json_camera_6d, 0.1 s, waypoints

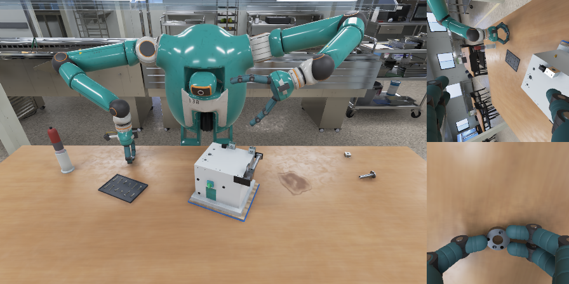R -352 72 1011, 0 85 53, -24 -52 82, 22, tips 0 -21 129, 12 18 130, -12 18 131. L 98 -126 733, -89 38 24, 44 83 35, 126, tips 0 75 146, 12 -73 147, -12 -74 147. Base. Camera 607, 0 -84 -54
{"right": {"position": [-0.352, 0.072, 1.011], "rotation": [-0.972, 0.123, -0.201, -0.236, -0.520, 0.821], "gripper": 0.022, "thumb": [0.000, -0.021, 0.129], "index": [0.012, 0.018, 0.130], "middle": [-0.012, 0.018, 0.131]}, "left": {"position": [0.098, -0.126, 0.733], "rotation": [0.068, -0.419, 0.906, 0.442, 0.827, 0.349], "gripper": 0.126, "thumb": [0.000, 0.075, 0.146], "index": [0.012, -0.073, 0.147], "middle": [-0.012, -0.074, 0.147]}, "base": [0.000, 0.000, 0.000]}

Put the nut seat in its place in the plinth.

{"right": {"position": [-0.352, 0.072, 1.010], "rotation": [-0.974, 0.120, -0.193, -0.227, -0.523, 0.821], "gripper": 0.007, "thumb": [0.000, -0.016, 0.128], "index": [0.012, 0.013, 0.128], "middle": [-0.012, 0.014, 0.128]}, "left": {"position": [0.098, -0.126, 0.733], "rotation": [0.071, -0.421, 0.904, 0.442, 0.826, 0.350], "gripper": 0.126, "thumb": [0.000, 0.075, 0.145], "index": [0.012, -0.074, 0.147], "middle": [-0.012, -0.074, 0.147]}, "base": [0.000, 0.001, 0.000]}
